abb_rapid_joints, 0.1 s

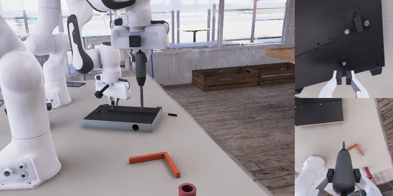R joints 14 -29 0 149 0 61 -44, 430 -270 327, 0 0 -100, 85 -53 0, 38. L joints 52 13 -5 152 5 15 84, 352 58 66, 0 0 -100, -66 75 0, 8. Camera 260 -1189 486, 19 93 -31, 98 -21 -4
T_ROB_R: MoveAbsJ [14.2,-29.4,-0.5,148.6,-0.3,60.7,-44.0], vmax, fine, tool0;
T_ROB_R: g_MoveTo 37.7;
T_ROB_L: MoveAbsJ [51.8,13.4,-5.0,151.6,4.7,15.2,83.6], vmax, fine, tool0;
T_ROB_L: g_MoveTo 8.0;

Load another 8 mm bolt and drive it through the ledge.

T_ROB_R: MoveAbsJ [14.2,-29.5,-0.5,148.5,-0.3,60.9,-44.0], vmax, fine, tool0;
T_ROB_R: g_MoveTo 0.0;
T_ROB_L: MoveAbsJ [51.7,14.3,-4.7,151.5,5.0,14.3,83.6], vmax, fine, tool0;
T_ROB_L: g_MoveTo 9.0;
